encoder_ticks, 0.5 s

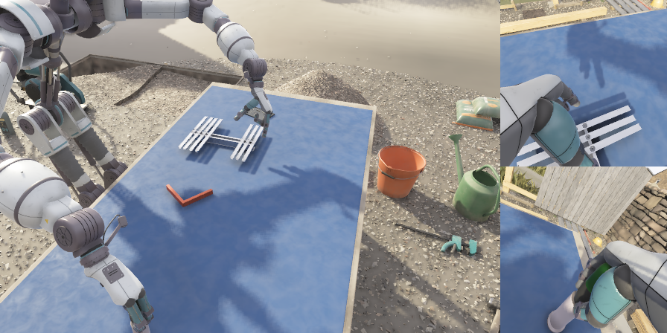R joints 81 64 -69 52 64 -33 27, 826 -806 131, 15 -7 -99, 87 -46 16, 22, tips 22 36 153, 34 79 154, 9 78 154. L joints 108 42 -111 80 105 -41 38, 801 169 117, -38 -42 -83, -92 8 38, 86, tips 21 14 152, 22 -130 153, 8 -55 93. Torso joints 493. Base. Camera 1234 -1228 968, -24 77 -59, 95 31 2
2975,2773,1262,2644,2781,1667,2352,22,22,36,153,34,79,154,9,78,154,3279,2529,784,2953,3248,1578,2476,86,21,14,152,22,-130,153,8,-55,93,493,0,0,2048

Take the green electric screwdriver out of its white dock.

2979,2781,1266,2655,2777,1660,2355,8,25,64,144,32,66,150,8,67,149,3280,2531,784,2955,3247,1579,2477,86,22,13,152,22,-130,153,8,-55,93,493,0,0,2048
